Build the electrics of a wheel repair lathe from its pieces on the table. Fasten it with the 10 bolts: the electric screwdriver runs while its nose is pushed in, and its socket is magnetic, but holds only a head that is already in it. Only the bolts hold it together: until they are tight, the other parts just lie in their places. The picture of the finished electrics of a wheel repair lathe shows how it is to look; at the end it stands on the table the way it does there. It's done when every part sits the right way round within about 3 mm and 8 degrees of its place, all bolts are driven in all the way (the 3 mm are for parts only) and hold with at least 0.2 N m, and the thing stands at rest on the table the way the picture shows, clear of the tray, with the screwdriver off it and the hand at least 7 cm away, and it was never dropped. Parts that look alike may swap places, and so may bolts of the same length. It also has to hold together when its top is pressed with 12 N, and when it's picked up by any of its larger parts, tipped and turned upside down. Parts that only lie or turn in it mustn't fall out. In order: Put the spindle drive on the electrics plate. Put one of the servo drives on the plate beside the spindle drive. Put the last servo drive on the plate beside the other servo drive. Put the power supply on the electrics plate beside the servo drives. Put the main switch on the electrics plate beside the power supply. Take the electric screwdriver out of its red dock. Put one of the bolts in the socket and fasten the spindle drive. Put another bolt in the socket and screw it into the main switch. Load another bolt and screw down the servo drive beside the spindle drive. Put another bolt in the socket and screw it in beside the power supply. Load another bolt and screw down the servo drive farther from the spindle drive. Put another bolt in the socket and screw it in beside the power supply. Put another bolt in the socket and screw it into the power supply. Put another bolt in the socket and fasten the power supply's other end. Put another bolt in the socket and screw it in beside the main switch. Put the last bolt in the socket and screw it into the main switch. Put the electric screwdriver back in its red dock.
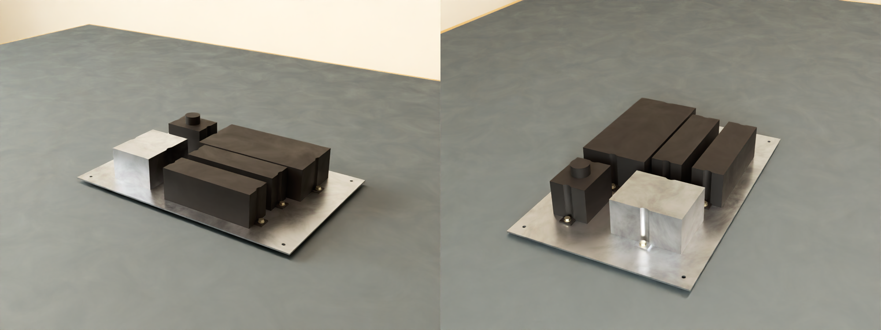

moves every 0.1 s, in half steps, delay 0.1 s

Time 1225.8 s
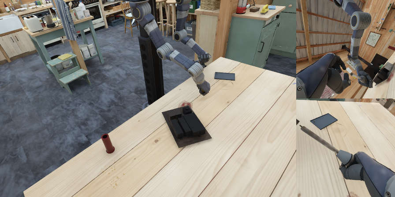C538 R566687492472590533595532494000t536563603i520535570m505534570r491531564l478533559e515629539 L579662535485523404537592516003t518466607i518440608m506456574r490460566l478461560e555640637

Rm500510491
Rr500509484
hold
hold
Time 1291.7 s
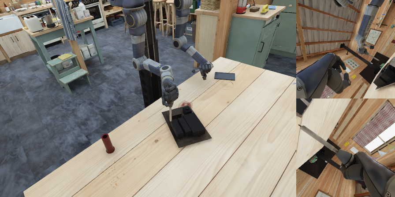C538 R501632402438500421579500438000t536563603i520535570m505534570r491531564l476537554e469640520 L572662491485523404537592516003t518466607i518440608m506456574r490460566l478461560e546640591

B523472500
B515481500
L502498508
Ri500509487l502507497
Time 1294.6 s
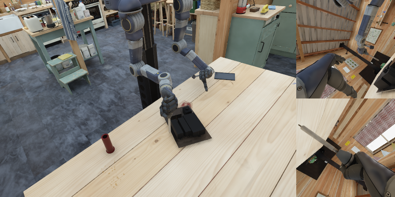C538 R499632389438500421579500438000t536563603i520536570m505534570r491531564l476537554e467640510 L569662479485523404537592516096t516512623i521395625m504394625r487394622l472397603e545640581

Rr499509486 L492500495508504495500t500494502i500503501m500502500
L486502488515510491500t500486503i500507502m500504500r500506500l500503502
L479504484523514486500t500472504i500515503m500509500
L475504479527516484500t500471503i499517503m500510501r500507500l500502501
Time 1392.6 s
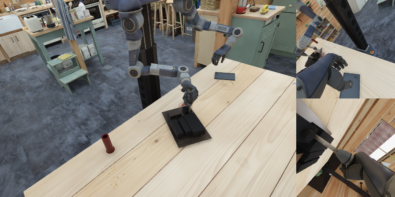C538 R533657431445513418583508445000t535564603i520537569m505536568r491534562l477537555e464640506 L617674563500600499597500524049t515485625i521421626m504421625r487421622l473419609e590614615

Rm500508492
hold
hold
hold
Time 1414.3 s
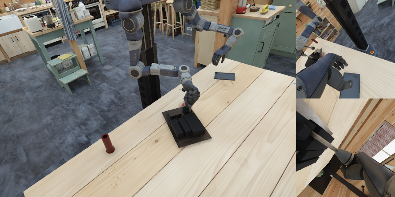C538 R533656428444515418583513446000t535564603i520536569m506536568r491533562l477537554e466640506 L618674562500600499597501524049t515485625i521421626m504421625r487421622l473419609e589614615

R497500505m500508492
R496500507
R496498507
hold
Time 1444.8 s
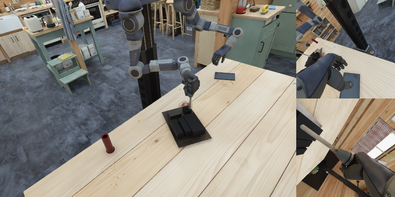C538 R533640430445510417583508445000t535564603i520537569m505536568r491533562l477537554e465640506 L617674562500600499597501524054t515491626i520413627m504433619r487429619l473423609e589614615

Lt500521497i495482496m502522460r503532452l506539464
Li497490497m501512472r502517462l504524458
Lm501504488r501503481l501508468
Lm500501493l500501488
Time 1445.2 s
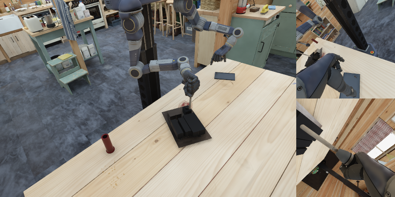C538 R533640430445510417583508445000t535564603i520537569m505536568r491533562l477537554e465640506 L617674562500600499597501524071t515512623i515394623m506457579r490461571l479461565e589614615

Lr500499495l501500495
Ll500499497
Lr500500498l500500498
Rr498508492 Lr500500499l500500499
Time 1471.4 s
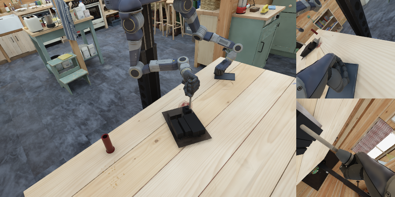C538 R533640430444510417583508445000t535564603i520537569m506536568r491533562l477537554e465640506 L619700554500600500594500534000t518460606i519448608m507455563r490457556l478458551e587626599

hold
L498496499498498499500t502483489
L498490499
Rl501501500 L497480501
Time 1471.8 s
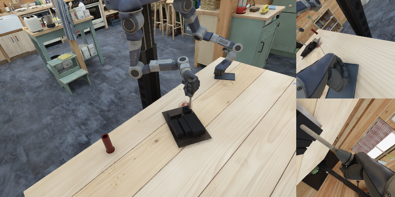C538 R533640430445510417583508445000t535564603i520537569m506536568r491533562l477537554e465640506 L619699553500600499594500534000t518460606i519448608m507455563r490457556l478458551e587626599

L497472501
Rr499508491 L500470500
Rl502501500 L500480500
hold
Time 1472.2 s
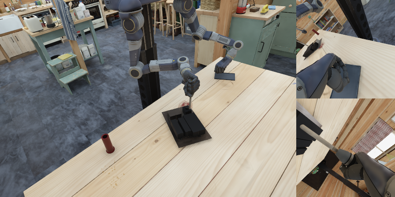C538 R533640430444510417583508445000t535564603i520537569m506536568r491533562l477537554e465640506 L620694553500600499594500534000t518460606i519448608m507455563r490457556l478458551e586626601

hold
hold
hold
Li504517486
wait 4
Rr498508492
hold
Rl502500500
hold
Rm499508492
Rr499508492
hold
hold
hold
Rr500508491l501501500
hold
Rm500508491
hold
hold
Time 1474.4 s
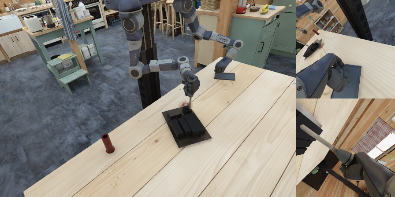C538 R533640430445510417583508445000t535564603i520537569m505536568r491533562l477537554e465640506 L620694553500600499594500534000t518460606i519448608m507455563r490457556l478458551e586626601

hold
Rl502501499
hold
Lt502484490
Rr499508492
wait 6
Rl501501500
hold
Li504518485
Rl502501500
hold
hold
hold
hold
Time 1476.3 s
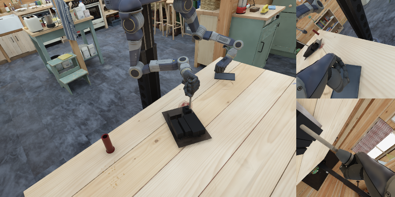C538 R533640430445510417583508445000t535564603i520537569m505536568r490533562l477537555e465640506 L620694553500600499594500534000t518460606i519448608m507455563r490457556l478458551e586626601

hold
hold
hold
hold
Rr498508492l502500500
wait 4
Rr499508492
hold
Ri501508489
Rl501501500
Rr500508491
R500498500501498498500 L497496501
R510496499503490495500 L498480499
R521492497507482493500 L496464495
R533490493511474490500 L486460477493502496500
R542492491513470487500r499508492 L476468453484502495500
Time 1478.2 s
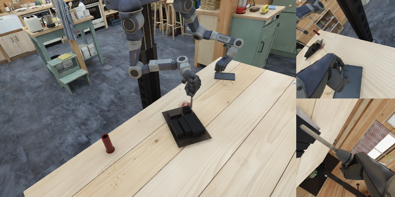C538 R537639429453514413588507453000t535564603i520537569m505536568r491533562l477537555e464640506 L619689552501600499594500534000t518460606i519448608m507455563r490457556l478458551e585626602

R544490491513468487500 L468478436478504493500
R543490492513466487500l502501499 L464484427475504491500
R543490492513466487500 L463486421473504490500e471518486
R543490492515466488500 L464488417473504490500t502484491
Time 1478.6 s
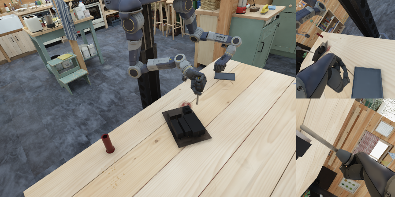C538 R547638427474525407596502473000t535564603i520537569m505536568r491533562l477537555e464640507 L614685539505599484595500532000t518460606i519448608m507455563r490457556l478458551e580630600

R543490492514466485500 L462488415472504491500
R543492492514464485500 L461486417472504491500
R543492490513466487500 L462488420472504489500i504518484
R545490489513466487500 L460492419472506489500
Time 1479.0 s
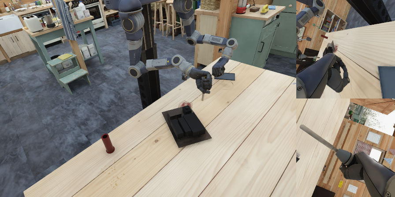C538 R560637425504537407600494502000t535564603i520537569m505536568r491533562l477537554e467640507 L605681518512592462596499529000t518460606i519448608m507455563r490457556l478458551e572635594

R544490491513466487500 L461492417472506491500e478512479
R543490490513466487500 L459490416472504491500
R543490490515466488500l501501500 L462490415472504489500
R544490488515466488500 L464490417472504489500
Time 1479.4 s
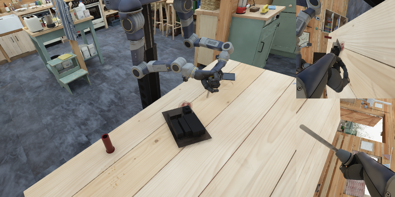C538 R571636423530543415595484525000t535564603i520537569m505536568r491533562l477537554e475641503 L597679498517581444597497525000t518460606i519448608m507455563r490457556l478458551e567637588

R545490489513466487500 L464492419473504490500
R547492490513466487500l502501500 L466494420472504491500
R547494490513466487500 L466494420471504490500
R546494487515466488500e552484450 L468492422472504489500e518498483
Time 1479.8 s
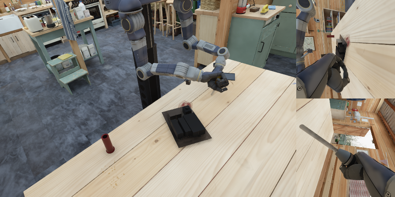C538 R582635420554547430584472546000t535564603i520537569m505536568r491533562l477538554e483639494 L590677479520566428597495523000t518460606i519448608m507455563r490457556l478458551e567638584

R542494491515466488500 L468490431475504491500
R538496496513466487500 L474492445478504493500
R532500499512470489500m500508491 L480494461484502495500
R527504503511474490500 L485496471489502495500
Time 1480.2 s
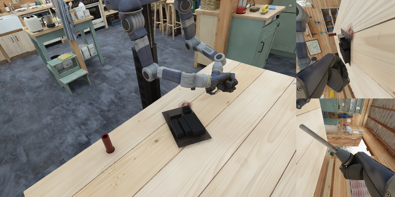C538 R592634419573546450568460562000t535564603i520537569m505536568r491533562l477538554e493635484 L584675464522552417598493521000t518460606i519448608m507455563r490457556l478458551e570638580

R519516515l502500500 L489496481492502497500
R514528523503496499500 L494496487494500498500
R507530529 L497498493
R500526526 L497498498498500499500
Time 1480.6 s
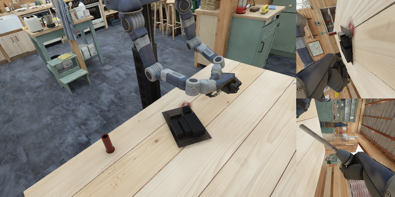C538 R596639422579545459560455566000t535564603i520537569m506536568r491533562l478537554e494634483 L582675460522547415597492521000t518460606i519448608m507455563r490457556l478458551e571637578

R496520521
R496514514501500503500 L497498501
R498508511
R497506508r498508492
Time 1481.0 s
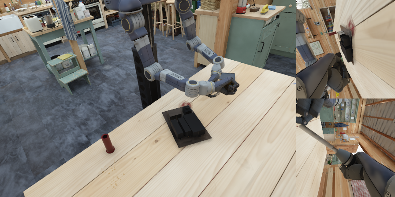C538 R596643426579546459560456566000t535564603i520537569m506536568r491533562l478537554e492635486 L582675459522547414597492521000t518460606i519448608m507455563r490457556l478458551e572637578

R498504506
Rl501501500
R498498503r499508492
hold
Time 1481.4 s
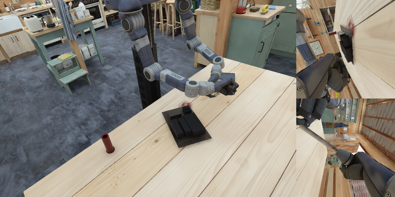C538 R596644427579546459560456566000t535564603i520537569m505536568r490533562l477537555e492636486 L582675459522547414597492521000t518460606i519448608m507455563r490457556l478458551e572637578

hold
Ri500508489
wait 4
Rr500508492
hold
hold
Ri501508489
Rm500508492
Lt502485491i505518483
Rr499508492
hold
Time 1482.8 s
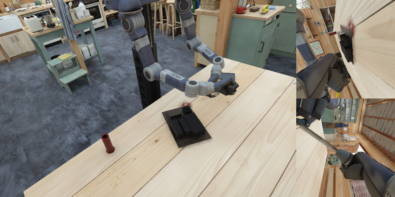C538 R596644427579546459560456566000t535564603i520537569m506536568r491533562l477537555e492636486 L582675459522547414597492521000t518460606i519448608m507455563r490457556l478458551e572637578

Li505518483
hold
hold
hold
hold
hold
hold
hold
Rm500508491 Lt502485492
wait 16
Rr498508492
hold
R498500503l502500499
R496506502
R493510503
R493506503r499508492
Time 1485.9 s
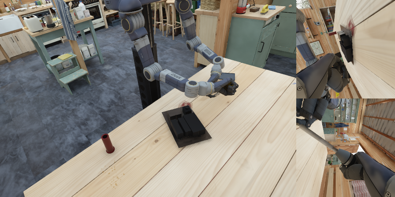C538 R596646427579546459560456566000t535564603i520537569m506536568r490533562l477537554e492636486 L582675459522547414597492521000t518460606i519448608m507455563r490457556l478458551e572637578

R497502505l501501500
R499500504
R501500506m499508491
R504500505r500508493
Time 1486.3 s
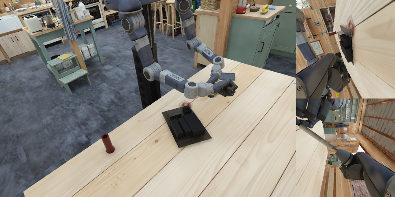C538 R596647427579546459561456566000t535564603i520537569m506536568r490533562l477537554e491636487 L582675459522547414597492521000t518460606i519448608m507455563r490457556l478458551e572637578

R504500505
R499500504
R499502504 Li505518482
Rr499508492
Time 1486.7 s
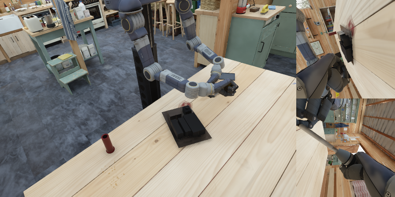C538 R597647428579546459560456566000t535564603i520537569m505536568r491533562l477537554e492636487 L582675459522547414597492521000t518460606i519448608m507455563r490457556l478458551e572637578

hold
R498498503
R495496504m500508492
R494494506 L499496502
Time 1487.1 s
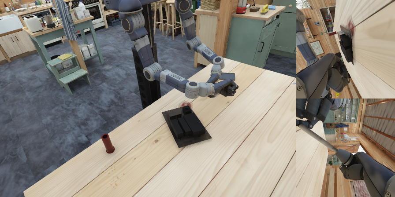C538 R597647428579547459561456566000t535564603i520537569m505536568r491533562l477537554e492636487 L582675459522547414597492521000t518460606i519448608m507455563r490457556l478458551e571637578

R494494506
hold
R497496505
hold
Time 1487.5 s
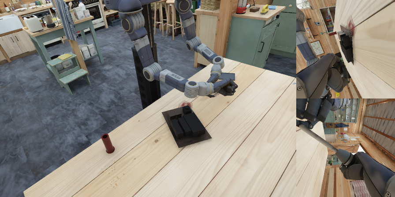C538 R596646428579546459561456566000t535564603i520537569m505536568r491533562l477537554e491636487 L582675459522547414598492521000t518460606i519448608m507455563r490457556l478458551e571637578

hold
Rm501508491
hold
hold
Rm500508491
hold
hold
Lt501485493
Ri501508489 Li505519482
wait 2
R497498505
hold
R497496505
hold
R497498505m499508491l502501500
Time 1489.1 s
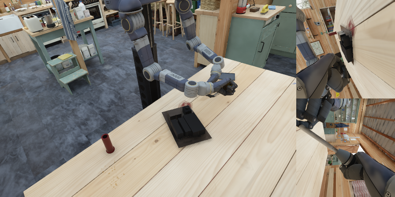C538 R596646428579546458560456567000t535564603i520537569m505536568r491533562l477537554e491636487 L582675460522547414598492521000t518460607i519448608m507455563r490457556l478458551e571637578

hold
hold
Rl502500500
Rm500508491
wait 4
Rl501501500
hold
R499500504 L500498500512500500500
L500496500523500501500
R498500503 L500496500529500503500
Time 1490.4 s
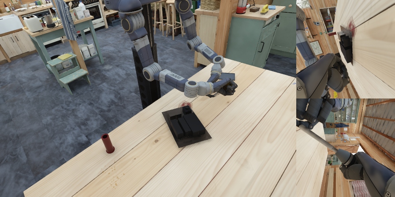C538 R596646429579546459560456567000t535564603i520537569m505536568r491533562l477537555e491636487 L582675460522554418598491520000t518460607i519448608m507455563r490457556l478458551e575636577

R498500503 L500496500529500503500
R498500503 L500496500529500503500
R498500503 L500496500529498500500
R494500501501508506500 L500496500520492494500t501486493e532482480
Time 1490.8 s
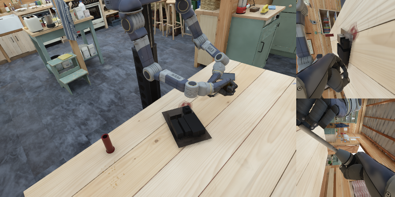C538 R596647428579546459560456567000t535564603i520537569m505536568r491533562l477537555e491636487 L582675460521570432598488518000t518460607i519448608m507455563r490457556l478458551e586632572

R492502497501516513500 L497496501508484488500
R491502499501518517500m501508491 L497498501503480485500
R489502498499520516500 L497498501501480484500
R489502498499520516500 L498498499501480484500
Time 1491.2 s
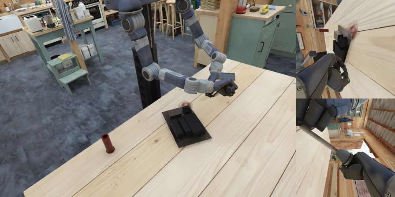C538 R594648427568553449573464558000t535564603i520537569m506536568r491533562l477537555e489637490 L582675460537570439593478530000t518460607i519448608m507455563r490457556l478458551e584632573

R489502498499520516500m500508491 L498496499501480484500
R488502500499520516500 L498498499501480484500
R488502500499520516500 L497500501501480484500t502481486i503515489
R488498500499520516500r499508492 L496500499501480484500t502482488
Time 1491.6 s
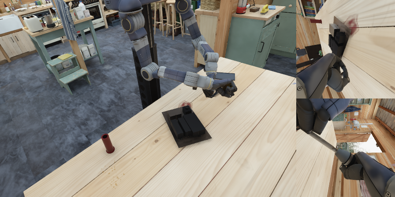C538 R592650425552559439584474547000t535564603i520537569m506536568r491533562l477537555e488638492 L582675460553566446584467543000t518459606i520450607m507455563r490457556l478458551e578635572

R490498501501520517500 L497500501503480485500
R490498501502520516500 L497498501503482485500t502484490i503514490
R490498501501518513500 L497498501500484486500t501487492i502512492r500500501l500501501
R493496503500512507500 L497498501499490490500t501489493i502510494m500500501r500501501
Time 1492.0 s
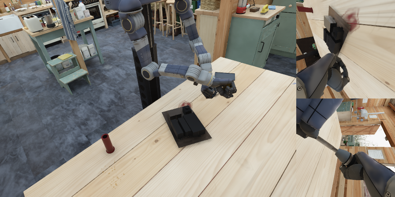C538 R589650424536563432592484534000t535564603i520537569m506536568r491533562l477537555e488638494 L583675460567559455573458553000t518458606i520450607m507455563r490457556l478458551e574637571

Rm499508491 Lt501490494i502508495m500500502r500501502l501501502
R497496505502500501500 Lt501491494m500500503r500501502
R498498503 Lt501490494
hold
Li502509494l500500501
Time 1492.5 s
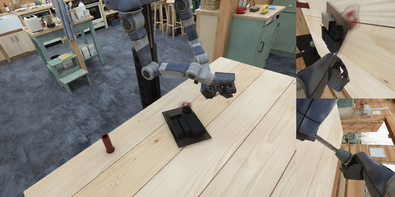C538 R589650424534564431593485533000t535564603i520537569m505536568r491533562l477537555e489638494 L582674460569558456572456555000t518458606i519450607m507456566r490458558l479459553e573637570

Lt501489493
hold
Rm500508491l502500499
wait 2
Rl501501500 Lt501495496i501503497m500500502r500500502l500501501
Lt499504499i499494499m500501504r500500504l501502503
Lt499508500i498490500m499500506r500500504l500501503
